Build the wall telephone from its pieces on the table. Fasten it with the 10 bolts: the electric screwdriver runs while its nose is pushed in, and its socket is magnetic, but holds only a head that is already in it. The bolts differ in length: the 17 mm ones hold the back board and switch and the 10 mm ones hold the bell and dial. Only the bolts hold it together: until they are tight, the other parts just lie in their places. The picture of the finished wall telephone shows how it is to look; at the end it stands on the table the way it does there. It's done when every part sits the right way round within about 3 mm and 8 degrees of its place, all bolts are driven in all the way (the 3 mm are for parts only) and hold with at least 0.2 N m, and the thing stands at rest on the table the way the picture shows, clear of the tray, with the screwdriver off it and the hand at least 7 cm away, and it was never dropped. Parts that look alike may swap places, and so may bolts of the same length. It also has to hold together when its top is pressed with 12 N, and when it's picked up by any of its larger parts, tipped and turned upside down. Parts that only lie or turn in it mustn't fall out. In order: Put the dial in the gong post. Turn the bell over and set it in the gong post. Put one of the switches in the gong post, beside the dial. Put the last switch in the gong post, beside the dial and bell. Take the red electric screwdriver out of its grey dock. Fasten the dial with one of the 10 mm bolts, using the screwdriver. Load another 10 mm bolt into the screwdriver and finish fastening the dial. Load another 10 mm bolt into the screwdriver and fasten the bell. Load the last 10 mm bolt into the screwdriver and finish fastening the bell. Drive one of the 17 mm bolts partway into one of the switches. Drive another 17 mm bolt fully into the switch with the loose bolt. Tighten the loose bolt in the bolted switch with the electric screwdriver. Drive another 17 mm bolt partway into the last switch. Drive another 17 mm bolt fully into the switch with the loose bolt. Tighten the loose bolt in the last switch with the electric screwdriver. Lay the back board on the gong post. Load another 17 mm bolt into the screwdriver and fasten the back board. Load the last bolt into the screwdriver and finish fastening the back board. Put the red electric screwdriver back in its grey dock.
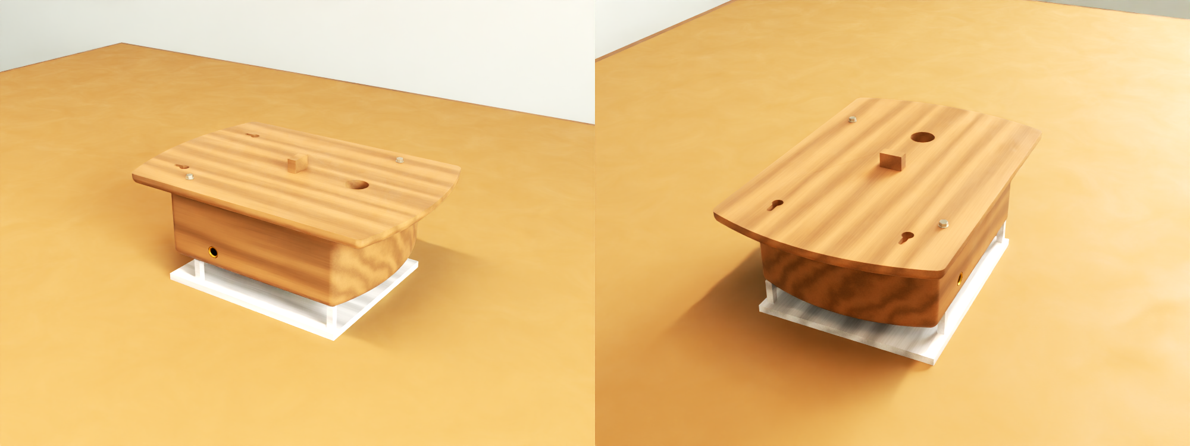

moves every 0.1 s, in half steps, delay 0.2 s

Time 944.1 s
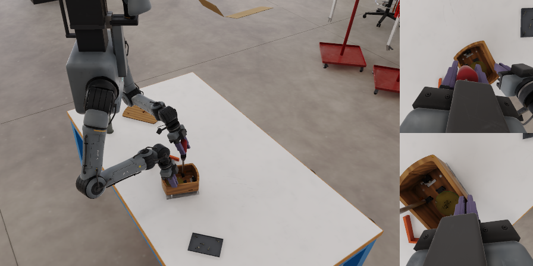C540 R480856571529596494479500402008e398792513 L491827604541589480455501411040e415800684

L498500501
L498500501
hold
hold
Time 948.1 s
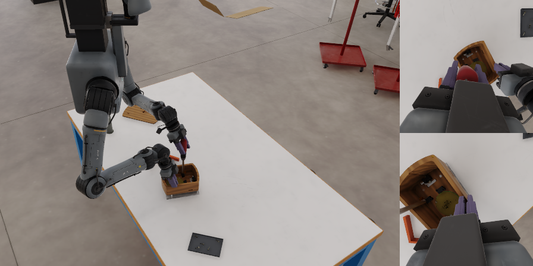C540 R480856571529596494479501402008e398792513 L491827604541589480455501411040e415800685

hold
hold
hold
hold
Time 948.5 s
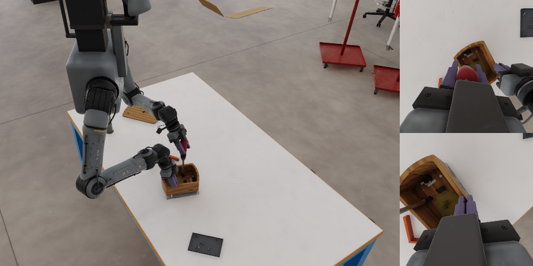C540 R480856571529596494479501402008e398792513 L491827604541589480455501411040e415800684

hold
hold
hold
hold
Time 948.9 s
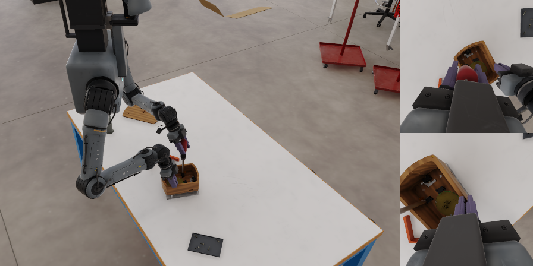C540 R480856571529596494479501402008e398792513 L491827604541589480455501411040e415800684

hold
hold
hold
hold
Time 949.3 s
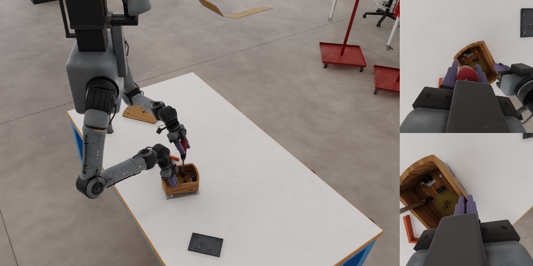C540 R480856571529596494479501402008e398792513 L491827604541589480455501411040e415800685

hold
hold
hold
hold
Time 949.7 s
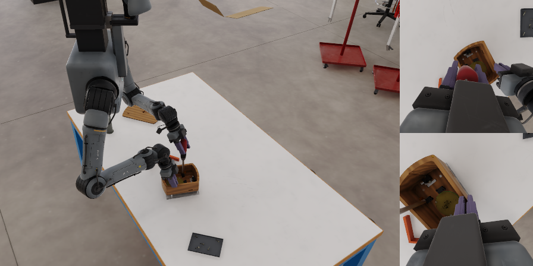C540 R480856571529596494479501402008e398792513 L491827604541589480455501411040e415800684

hold
hold
hold
hold
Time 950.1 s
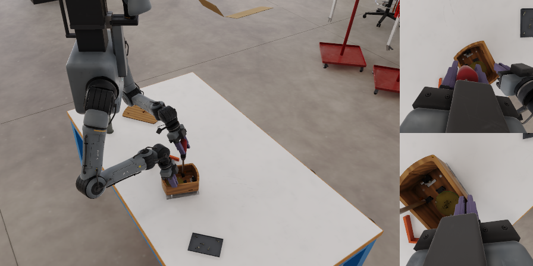C540 R480856571529596494479501402008e398792513 L491827604541589480455501411040e415800685

hold
hold
hold
hold
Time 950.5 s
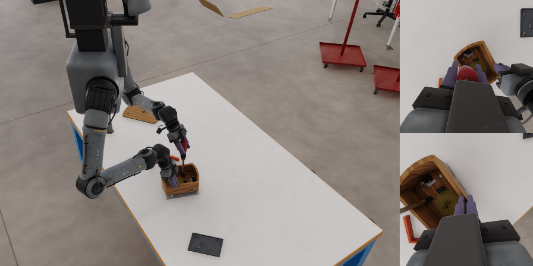C540 R480856571529596494479501402008e398792513 L491827604541589480455501411040e415800685

hold
hold
hold
hold
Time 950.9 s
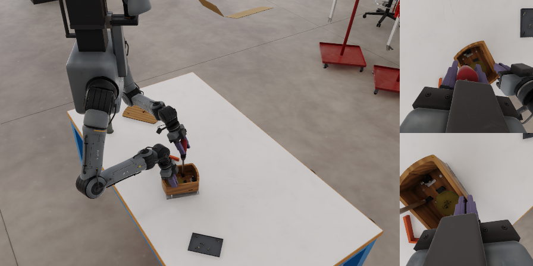C540 R480856571529596494479501402008e398792513 L491827604541589480455501411040e415800684

hold
hold
hold
hold
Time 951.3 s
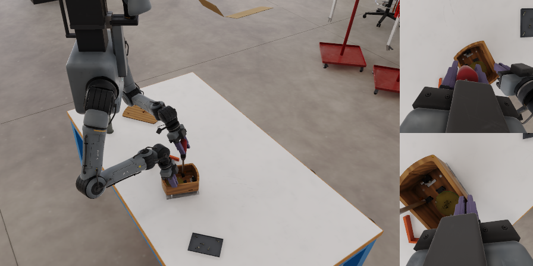C540 R480856571529596494479501402008e398792513 L491827604541589480455501411040e415800685

hold
hold
hold
hold
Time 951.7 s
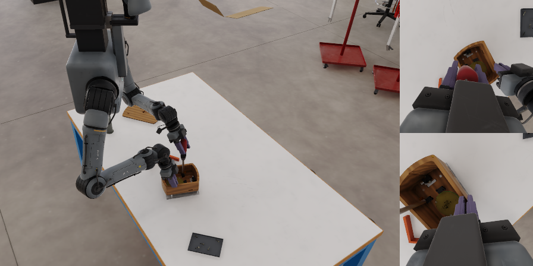C540 R480856571529596494479501402008e398792513 L491827604541589480455501411040e415800684

hold
hold
hold
L501500502500498500500
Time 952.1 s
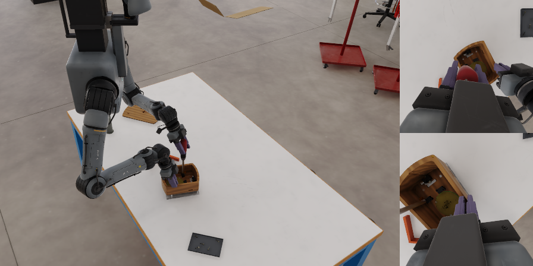C540 R480856571529596494479501402008e398792513 L491827604541589480455501411040e415800684

L499500503500488500500
L499498503502484499500
L500494504501490502500
L499488503
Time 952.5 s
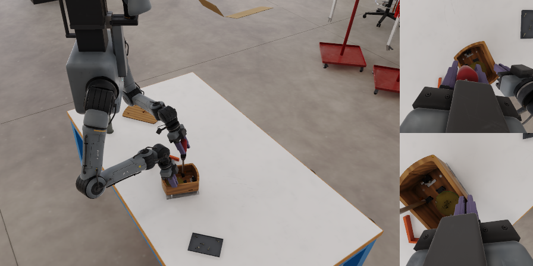C540 R480856571529596494479501402008e398792513 L491827604542589482460501408040e419799687

L499480503
L500480500
hold
hold
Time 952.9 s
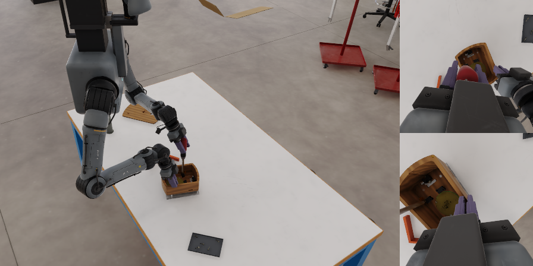C540 R480856571529595494479501402008e398792513 L491824604542589484463501407040e420799686

L498498501
hold
hold
hold
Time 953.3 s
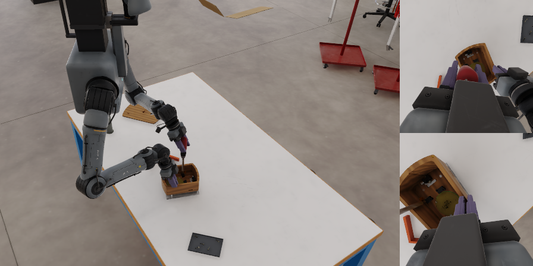C540 R480856571529595494479501402008e398792513 L491823604542589484463501407040e420799685

hold
hold
hold
hold
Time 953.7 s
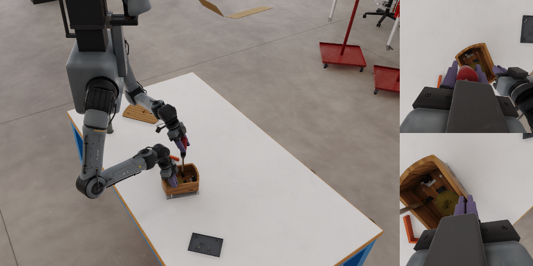C540 R480856571529595494479501402008e398792513 L491823604542589484463501407040e420799685

hold
hold
hold
hold
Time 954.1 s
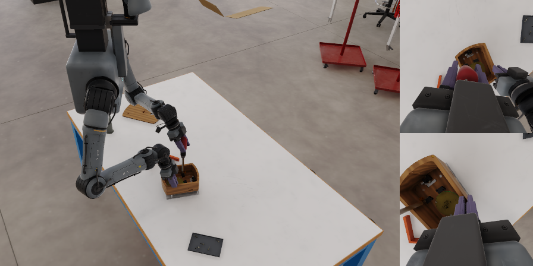C540 R480856571529595494479501402008e398792513 L491823604542589484463501407040e420799685

hold
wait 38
R499508498 L500496500
R499502498 L501482502
R501492497 L501466502
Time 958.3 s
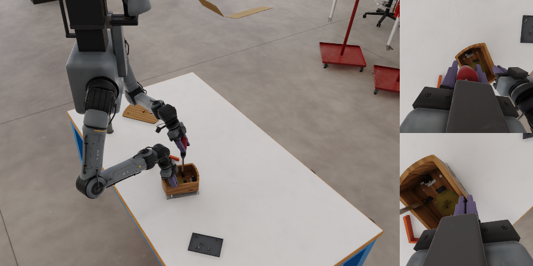C540 R480856571529595494479501402008e397792513 L491823604542589484463501407040e420799685

R506480494500496500500 L500448500
R515472487498490501500 L502440499
R531472473497482502500 L502446499
R546476460495476503500 L503462501
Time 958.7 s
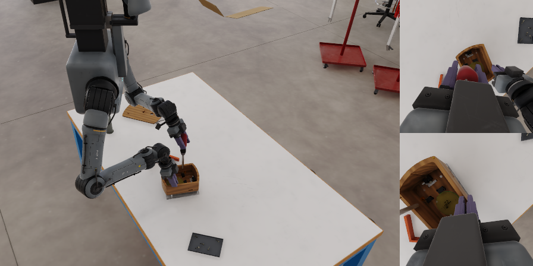C540 R480853570529596495481500402008e395793515 L491814604542589484463501407040e421799682

R558486448493468504500 L501480502
R567494441493460504500
R569498435493458504500
R567500432493458504500
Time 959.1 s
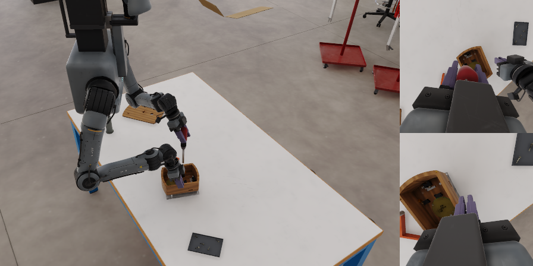C540 R491849560527596497503496400008e390799538 L492808604542589484463501407040e422799680

R565498428493458504500
R562500427493460504500
R554510430495460503500
R544520428497462502500
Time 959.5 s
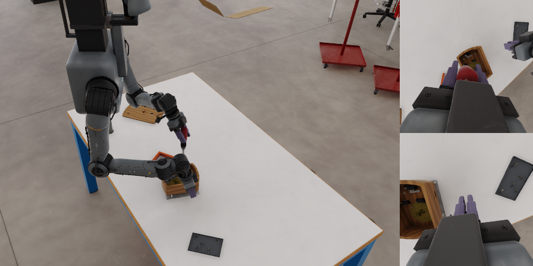C540 R506849545524597501535492407008e406802555 L492808604542589484463501407040e422799680

R532530424499464503500
R525536419504464502500e575490471
R524540417504466502500
R522542418505466504500
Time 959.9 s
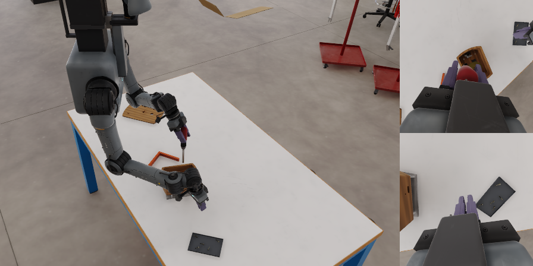C540 R514855529521598507561493421008e424801553 L492808604542589484463501407040e422799680

R519544420505466504500
R519542425504466502500
R516540431504470502500
R513534442504476502500
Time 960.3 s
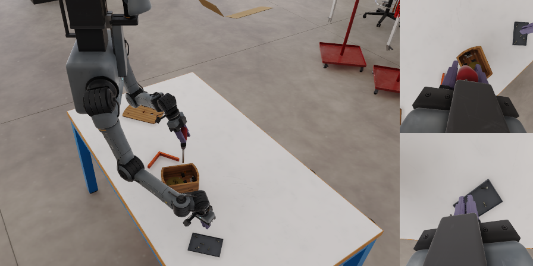C540 R519864511515598516580498440008e437795535 L492808604542589484463501407040e422799680

R508526461503482501500
R505518476501490502500
R501510490500496500500
hold
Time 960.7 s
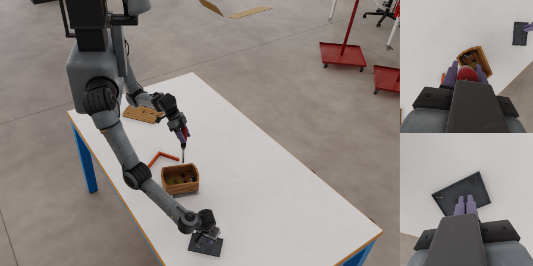C540 R522871500510597521589500455008e445788522 L492808604542589484463501407040e422799680

L500498500
hold
hold
hold
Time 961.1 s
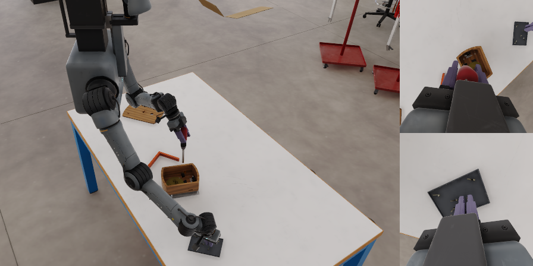C540 R522872499510597521590500456008e445788522 L492808604542589484463501407040e422799680

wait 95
R503508501500498500500
R503518501500496500500
R503522501500494500500
R503524501
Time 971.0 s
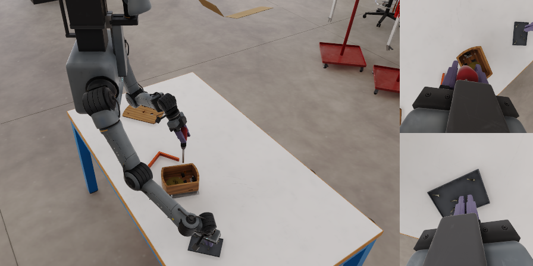C540 R522873499510597521590500457008e445787521 L492808604542589484463501407040e422799680

R501520502500498500500
R498512501
R499506498
R501502497
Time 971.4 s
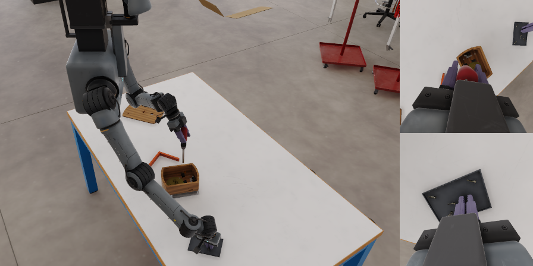C540 R522878500509597522591500459008e447786520 L492808604542589484463501407040e422799680

hold
hold
hold
hold
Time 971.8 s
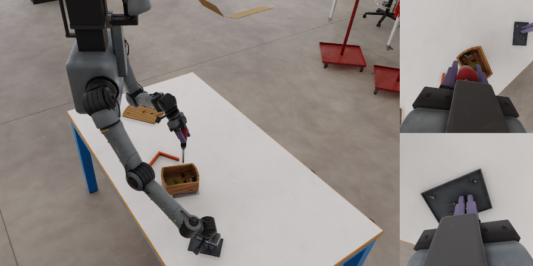C540 R522878499509597522591500459008e447786519 L492808604542589484463501407040e422799680

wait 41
R500500500500500500492
hold
hold
hold
hold
hold
hold
hold
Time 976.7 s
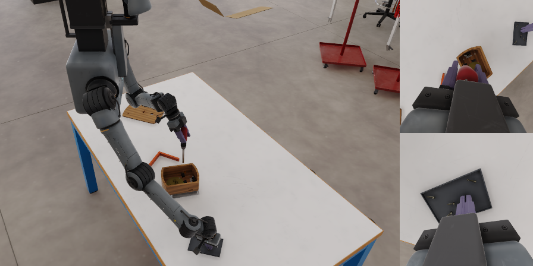C540 R522878499509597522591500459002e447786519 L492808604542589484463501407040e422799680

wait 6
R500498500
R500492500
R499484503500502500500
R503474510501508502500
R505468520501514502500
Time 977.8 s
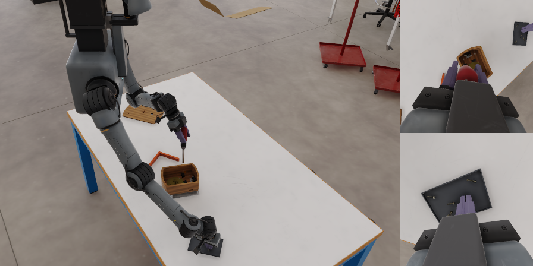C540 R522877499509597521591500459002e446787520 L492808604542589484463501407040e422799680

R508464534501526502500
R511464547502536503500 L501500502499500498500
R513468559505546504500 L502502503498502492500
R517470566505552504500 L506504503495508487500
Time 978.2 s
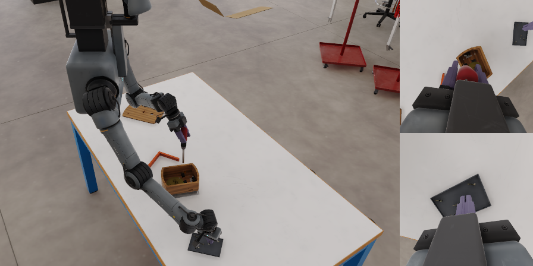C540 R523869505512597520584501445002e443792529 L492808604542589484463501407040e422799680

R519472570503554505500 L511506507489512481500
R521472569502554503500 L514512508485516474500
R518470568502552503500 L518514511483520466500
R517470569505552504500 L521514513480524461500e492468611
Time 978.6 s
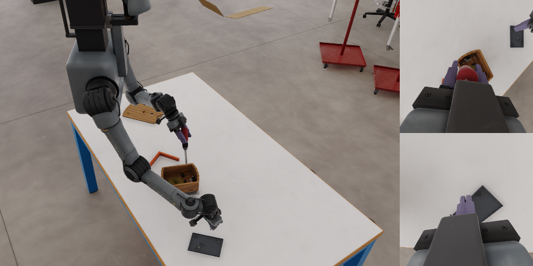C540 R527862519516597517555506417002e439796544 L494810605551582475457500410040e419798691

R520468567505554504500 L522514515479526459500
R519470565502554503500 L517514513477524460500
R516470564502552503500 L515512514477524460500
R516472567503552505500 L517512518480524461500
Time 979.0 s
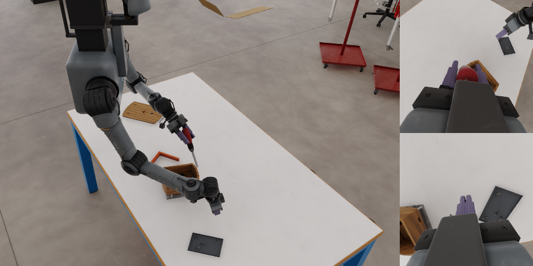C540 R532855534519597513517509402002e435798553 L498813608566560454441502419040e416791713

R518470568503552505500 L519512517480524461500
R520470567502552503500 L519512517479524459500
R517470566504554502500 L514512517479524459500
R515472565505554504500 L512514516479524459500
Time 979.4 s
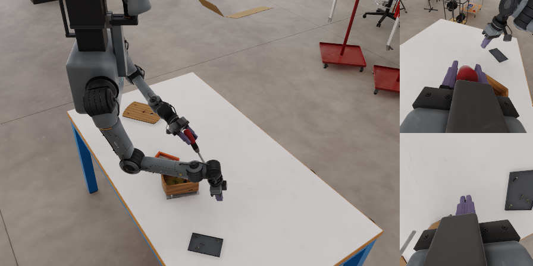C540 R535849549520598506476511404002e434798554 L502816611569529434429509430040e413786721

R516472564503552505500 L513512515480522461500
R514472561502550503500 L514510513481522463500
R514476557502546503500 L515510505483520466500
R511482547502538503500 L516512500487516473500
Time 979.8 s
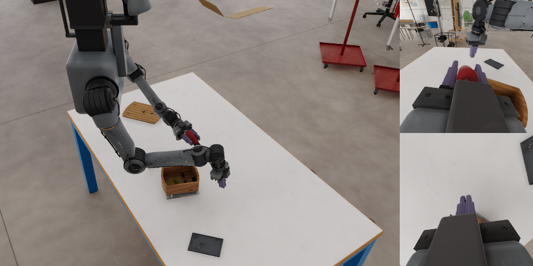C540 R539843564518598501439512422002e439796553 L504820615560498420422522441040e417787720

R509486532502526503500 L517510490489510481500
R505490520503516501500 L516506484493506488500
L513504483
R499500503500502500500 L510502490
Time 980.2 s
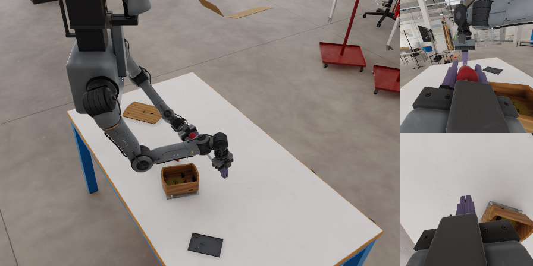C540 R541839573516599498421511440002e445794555 L508822614549480415421532447040e423789713

hold
L502500499
R500500500
hold
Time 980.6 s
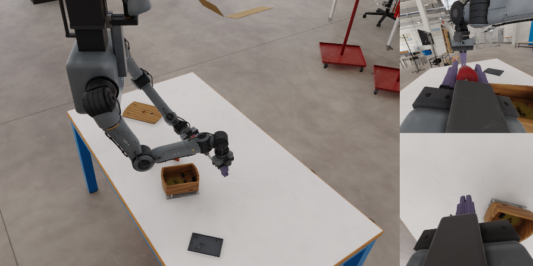C540 R541839574516599498420512442002e445794555 L510823612548479415421532448040e425790711

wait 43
L502498496
L504496491
L506496487
L508498486
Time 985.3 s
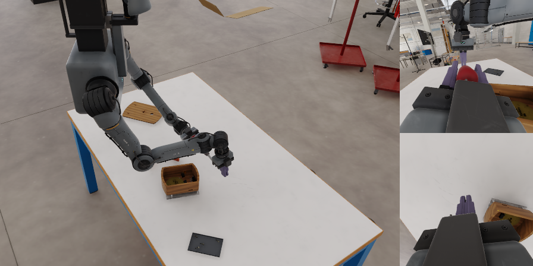C540 R541839574516599498420512442002e445794555 L510823611548479415421532448040e425790710

L507500489
R500498500 L507502492
L505502493
L503500494
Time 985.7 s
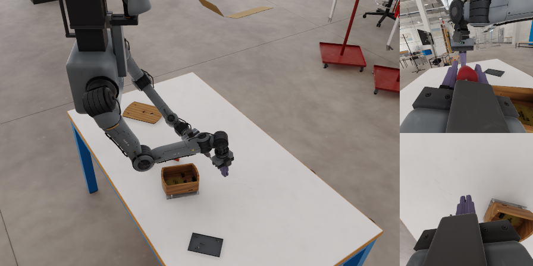C540 R541838574516599498420512442002e445794555 L511823609548479415421532448040e427791708

L504498495
L503500498
hold
hold
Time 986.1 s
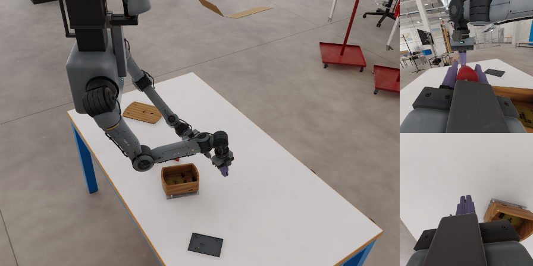C540 R541838573516599497420512442002e445794554 L512824608548479415421532448040e427791707

L501498497
hold
hold
hold
hold
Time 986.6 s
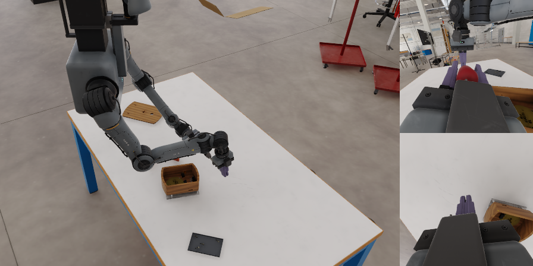C540 R541838573516599497420512442002e445794554 L512824608548479415421532448040e427791707

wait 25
L503500501
L505502504
L503502505
L497500499
L495500496
L501496497
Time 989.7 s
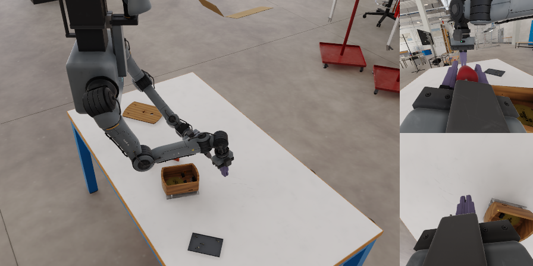C540 R541838574516599498420512442002e445794555 L512824609548479415421532448040e427791707

L504496500
L504500502
L501504502
R500500500 L498502497
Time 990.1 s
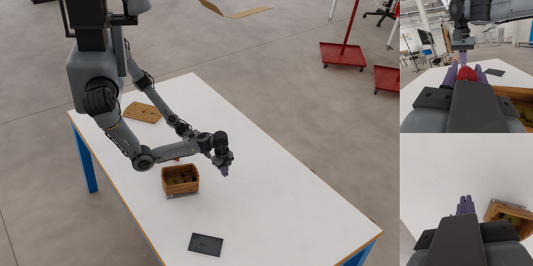C540 R541838574516599498420512442002e445794555 L512824608548479415421532448040e427791707

L497496495
L502494499
L506496503
L504502502
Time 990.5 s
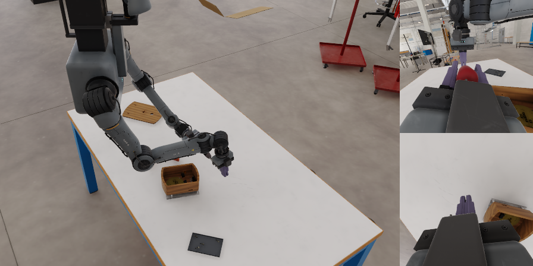C540 R541838573516599498420512442002e445794555 L512824608549479415422532447040e427791707

L497504499
L494500494
L497494495
L504494500
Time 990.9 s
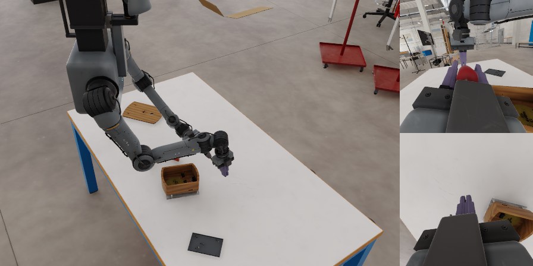C540 R541838573516599497420512442002e445794555 L512824608548479415422533447040e427791706

L506498503
L503500501497502499500
hold
hold
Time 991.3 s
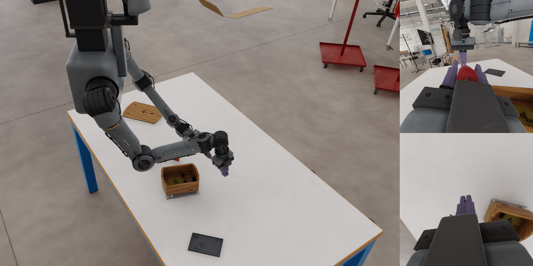C540 R541838574516599498420512442002e445794555 L513824608548479415421532448040e427791707

L501498497
hold
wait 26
L502498499494500506500
L503498498485496518500
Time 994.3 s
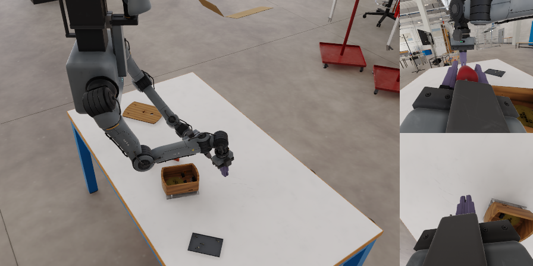C540 R541838573516599497420512442002e445794554 L512824608548479415421532447040e427791706

L503500498480492525500
L503500498477492529500e474516483
L506500499477492529500
L506500499477492529500
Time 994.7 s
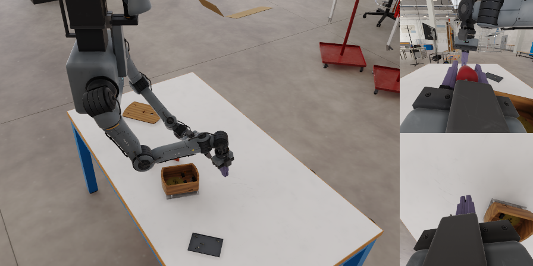C540 R541838573516599497420512442002e445794554 L513824608556477421420511440040e422794704

L504500500477490529500
R500500500 L503500501476490527500
L501500502482494522500
L501498502490498510500
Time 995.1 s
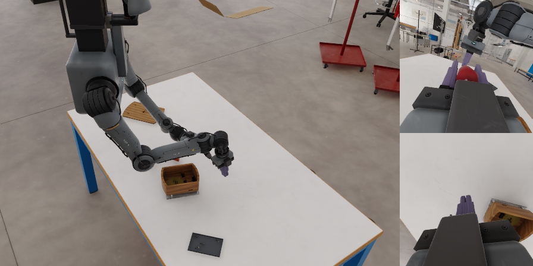C540 R541838573516599498420512442000e445794555 L514824609567478429426483435040e415797699

L503498501497500502500
L502498499
hold
hold
